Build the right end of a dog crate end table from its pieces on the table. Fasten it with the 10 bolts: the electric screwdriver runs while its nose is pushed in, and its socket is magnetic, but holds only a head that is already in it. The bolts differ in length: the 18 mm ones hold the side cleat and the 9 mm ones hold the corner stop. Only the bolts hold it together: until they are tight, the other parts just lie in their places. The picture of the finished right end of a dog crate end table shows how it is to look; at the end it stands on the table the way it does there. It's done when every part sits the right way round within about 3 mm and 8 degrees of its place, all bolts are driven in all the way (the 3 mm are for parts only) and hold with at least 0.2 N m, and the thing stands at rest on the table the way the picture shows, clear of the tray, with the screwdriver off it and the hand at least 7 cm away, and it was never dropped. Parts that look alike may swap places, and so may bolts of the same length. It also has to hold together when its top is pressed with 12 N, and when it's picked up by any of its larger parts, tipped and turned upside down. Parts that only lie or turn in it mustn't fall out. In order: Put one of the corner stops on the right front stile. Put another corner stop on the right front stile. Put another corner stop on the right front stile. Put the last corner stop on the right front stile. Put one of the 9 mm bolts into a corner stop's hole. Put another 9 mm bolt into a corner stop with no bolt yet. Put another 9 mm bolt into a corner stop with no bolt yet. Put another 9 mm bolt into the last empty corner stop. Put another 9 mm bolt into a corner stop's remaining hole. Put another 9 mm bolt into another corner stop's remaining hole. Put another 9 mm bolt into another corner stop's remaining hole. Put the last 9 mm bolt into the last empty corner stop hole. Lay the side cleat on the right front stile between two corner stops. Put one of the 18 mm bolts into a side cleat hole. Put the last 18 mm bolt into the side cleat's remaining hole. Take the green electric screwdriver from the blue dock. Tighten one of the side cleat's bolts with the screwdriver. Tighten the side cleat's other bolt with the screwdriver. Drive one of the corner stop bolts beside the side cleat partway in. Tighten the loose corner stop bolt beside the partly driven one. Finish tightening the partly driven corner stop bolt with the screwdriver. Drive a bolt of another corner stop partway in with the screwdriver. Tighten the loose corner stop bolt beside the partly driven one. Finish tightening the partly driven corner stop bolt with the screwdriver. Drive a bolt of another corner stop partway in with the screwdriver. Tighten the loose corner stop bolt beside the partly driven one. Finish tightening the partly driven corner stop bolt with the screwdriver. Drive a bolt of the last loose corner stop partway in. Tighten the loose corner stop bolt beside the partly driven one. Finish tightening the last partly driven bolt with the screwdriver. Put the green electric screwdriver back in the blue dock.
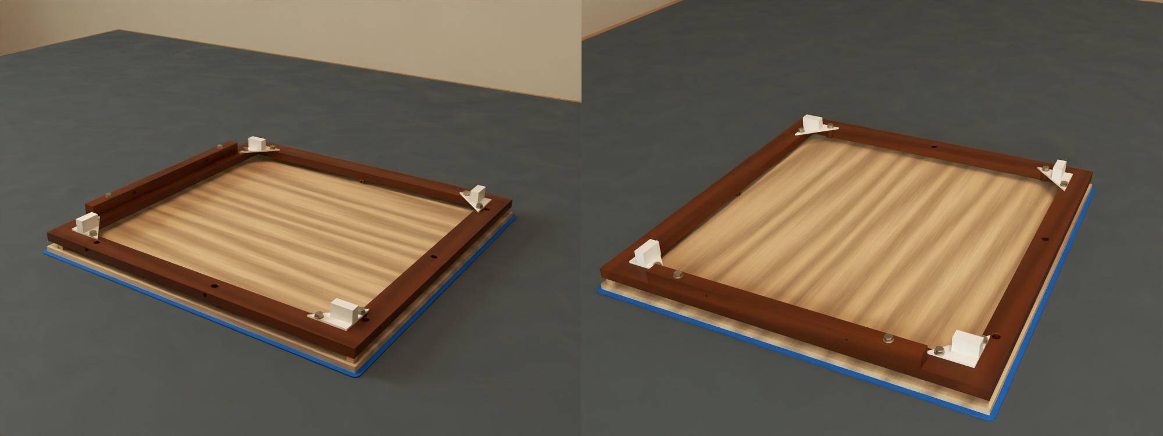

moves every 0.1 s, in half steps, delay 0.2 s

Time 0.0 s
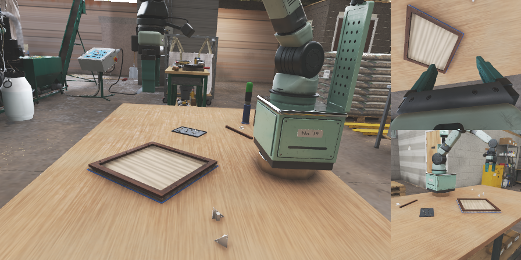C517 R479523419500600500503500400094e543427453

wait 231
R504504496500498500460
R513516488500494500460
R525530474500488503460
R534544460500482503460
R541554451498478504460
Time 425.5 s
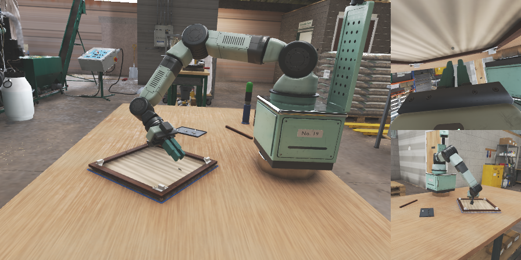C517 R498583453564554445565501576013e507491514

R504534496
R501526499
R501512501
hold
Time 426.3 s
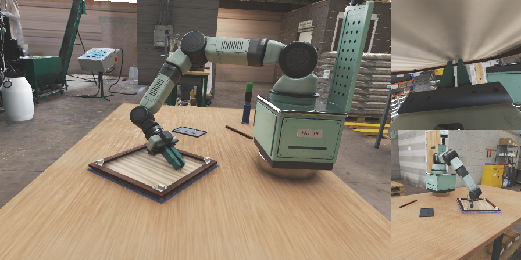C517 R499591453565554446564501577009e506497512

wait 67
R500490500
R500474500
R494464500503500503500
R485462498507500507500
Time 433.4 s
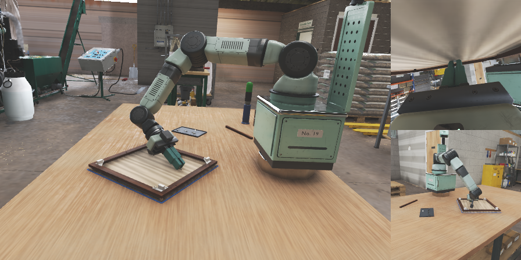C517 R499590453565554446564501577006e506497513

R468470495511500512500
R451482491516500520500
R438492492520498525500
R430494492523498528500
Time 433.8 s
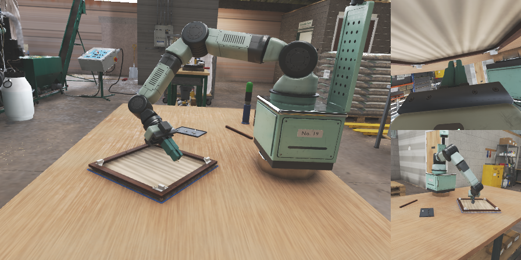C517 R495583452562559448564500577006e506488511

R428494493524498529500
R428494493524500529500e496460443
R428494493523500531500
R427494492523498531500
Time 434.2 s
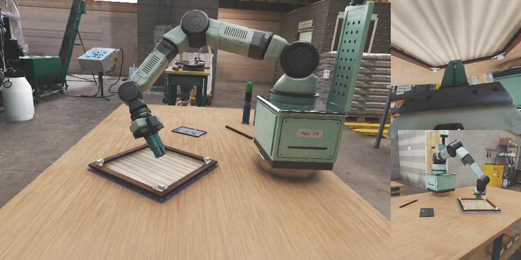C517 R480581451548578461563500578006e505480502

R427494492524498529500
R428494490523500528500
R428492490523500531500
R430490492523498531500
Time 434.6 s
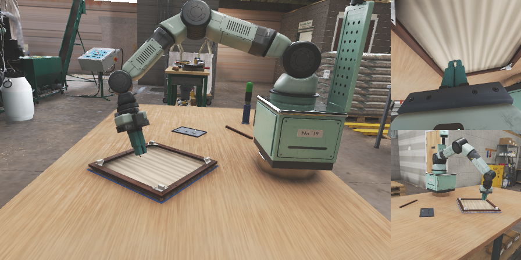C517 R465580449530592476562500578006e504474489

R431488493524498529500
R428488493524498529500
R432496492520498528500
R446510495518500522500
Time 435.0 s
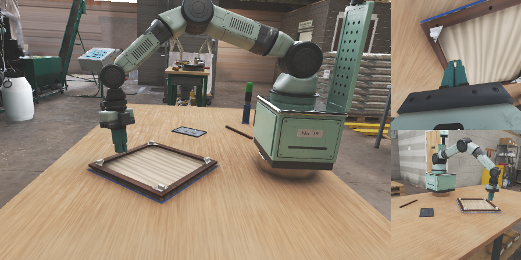C517 R449578447509599493561500579006e504471477

R462526497512500516500
R479538498507500510500
R493534501
R497516500
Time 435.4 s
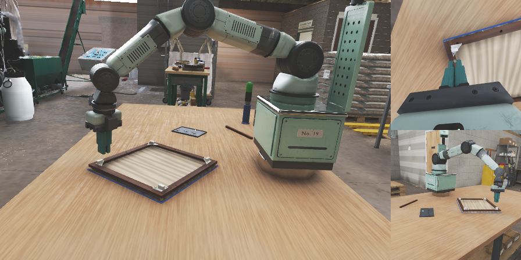C517 R437580446492600506561500579006e504475467

R500504500
hold
hold
hold
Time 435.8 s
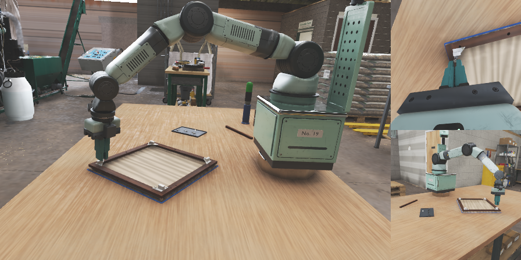C517 R436584446491599507561500579006e503478466

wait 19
R500502500
R501514499
R501526499
R501526499
R500516500
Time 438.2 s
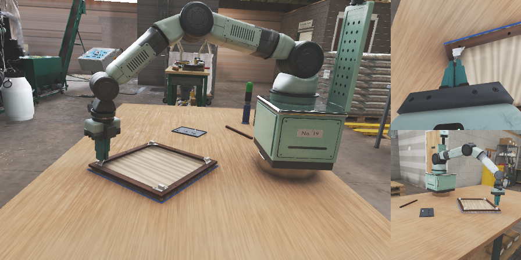C517 R436585446491599507561500579006e503479466

R499506499
R499504501
hold
R499504501
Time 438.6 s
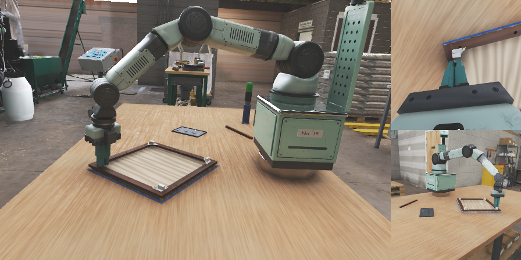C517 R436589446491599507561500579006e503482465

R499504501
R499502501
hold
hold
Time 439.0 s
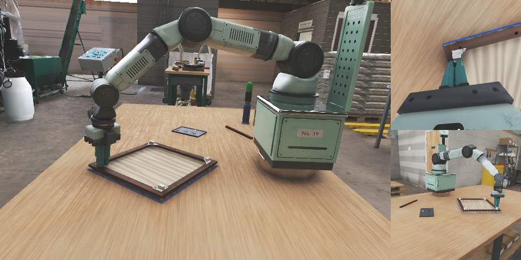C517 R436589446491599507561500579006e502482465

hold
hold
hold
hold
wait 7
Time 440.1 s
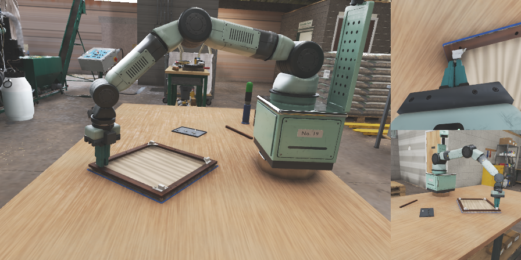C517 R436589446491599507561500579006e502482465

hold
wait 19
R500500500501500501500
R500500500503500503500
R501500499504500504500
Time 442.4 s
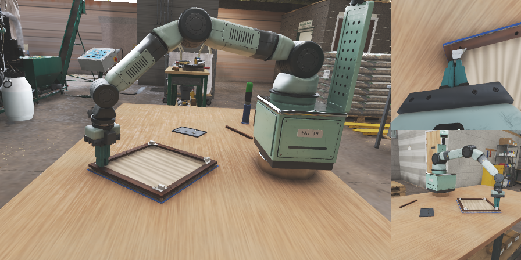C517 R436589446491599507561500579006e502482465

R501502499505500506500
R503502497505500506500
R503500497507500507500
R503498500505500509500
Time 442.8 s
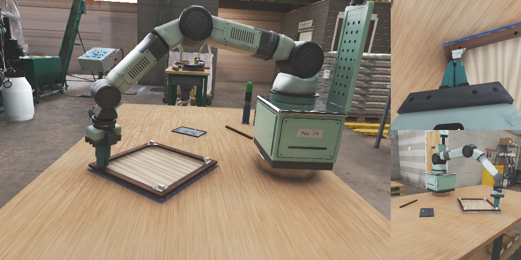C517 R436590446488599510561500579006e503481463

R503500497505500509500
R501502499507500507500
hold
R500500500501500501500
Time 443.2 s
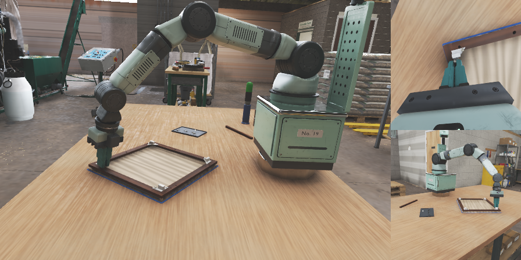C517 R436590446482597514561500579006e505479459

hold
hold
hold
hold
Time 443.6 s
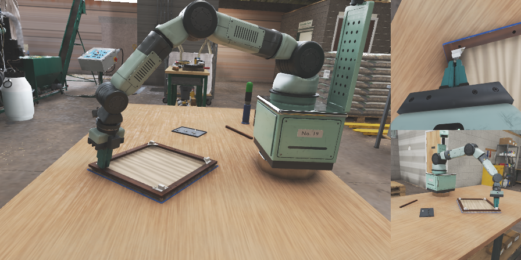C517 R436590446480597516561500579006e505478457

hold
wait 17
R499500501
R497500500
hold
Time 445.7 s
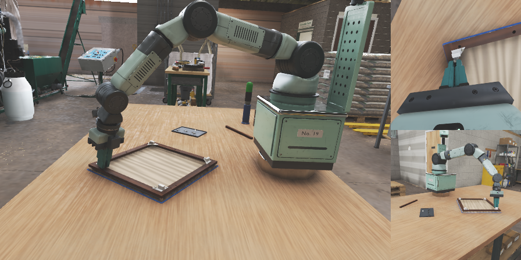C517 R436590446480597516561500579006e505478457

hold
hold
hold
hold
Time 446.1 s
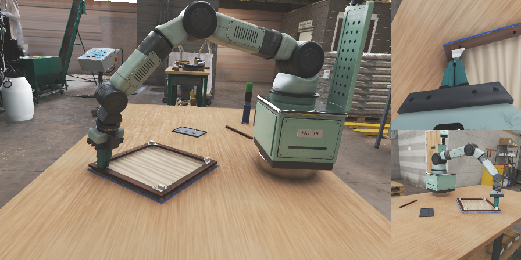C517 R436590446480597516561500579006e505479457

hold
hold
hold
hold
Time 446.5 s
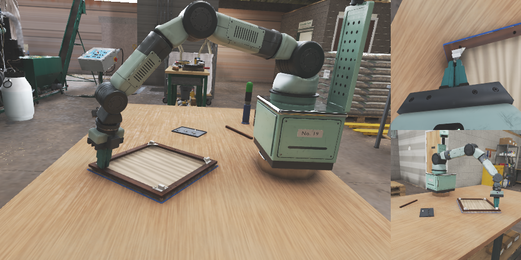C517 R436590446480597516561500579006e505479457

hold
hold
hold
hold
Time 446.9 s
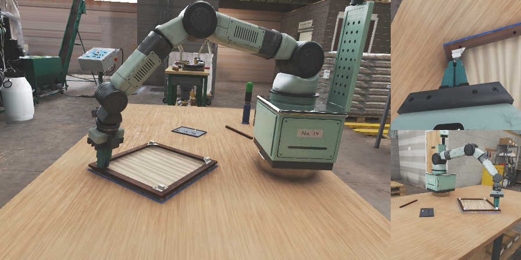C517 R436590446480597516561500579006e505479457

hold
hold
hold
hold
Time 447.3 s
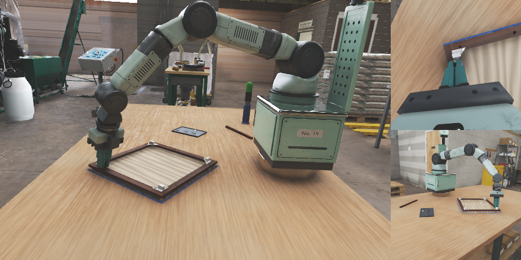C517 R436590446480597516561500579006e505479457

hold
hold
R500500500500500500515
R500500500500500500505
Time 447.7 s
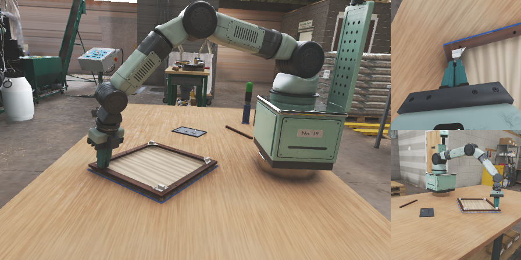C517 R436590446480597516561500579006e505479457

hold
hold
hold
R500494500
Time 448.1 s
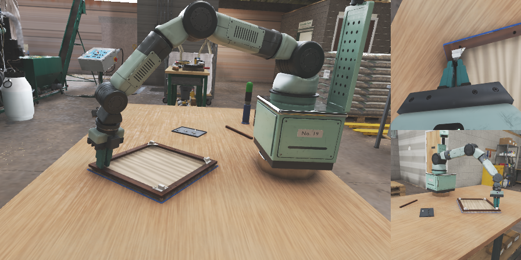C517 R436590446480597516561500579011e505479457

R501488499
R503478497
R504470496500500500505
R503476497
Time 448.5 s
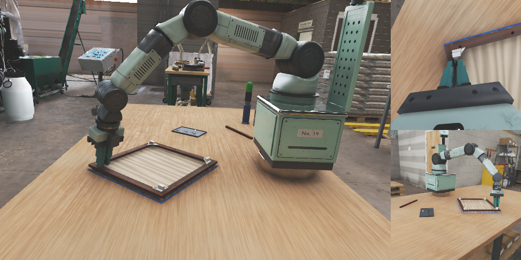C517 R436589445480597516561500579011e505477457

hold
R501500501500500500497
hold
R500500500
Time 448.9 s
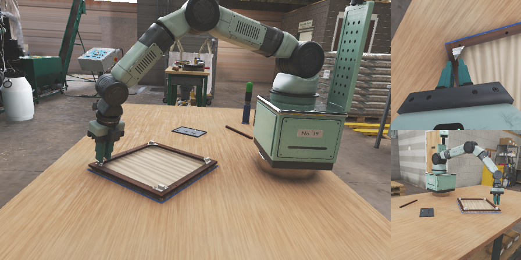C517 R437584445480597516561500579016e506474458

hold
hold
hold
hold
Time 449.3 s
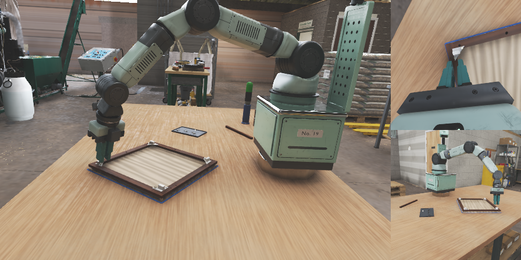C517 R437584445480597516561500579013e506474458

hold
hold
hold
hold
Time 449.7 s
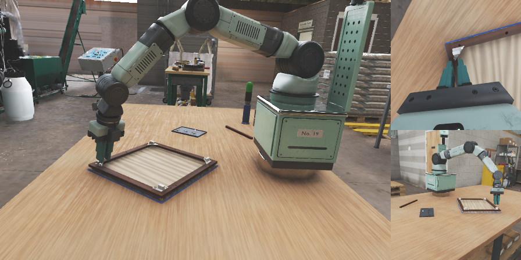C517 R437584445480597516561500579013e506474457

hold
hold
hold
hold
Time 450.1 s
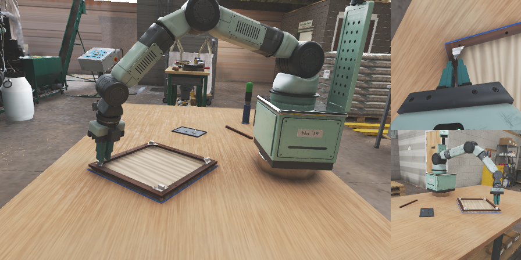C517 R437584445480597516561500579013e506474457

hold
hold
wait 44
R501498501500502500500
R504490507499506499500
